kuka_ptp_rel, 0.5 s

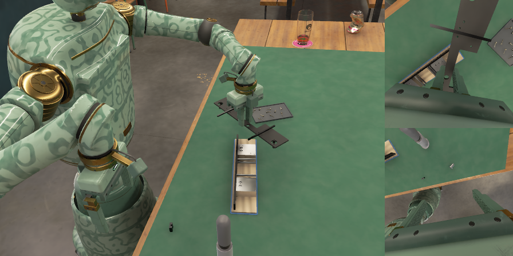R joints 62 87 -30 118 156 -144 88, 364 -439 298, 0 0 -100, 0 -100 0, 110. L joints 84 23 -78 85 113 -115 58, 538 99 123, -1 0 -100, 65 76 -1, 20. Torso joints 280. Base. Camera 691 -845 856, -27 74 -62, 96 27 -9

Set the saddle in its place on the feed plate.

R: PTP_REL {A1 -0.02, A2 0.02, A3 0.00, A4 -0.01, A5 -0.03, A6 0.04, A7 -0.05}
L: PTP_REL {A1 -0.22, A2 -10.92, A3 1.22, A4 -8.92, A5 -1.42, A6 -2.12, A7 -18.31}
L: GRIP(0.4)
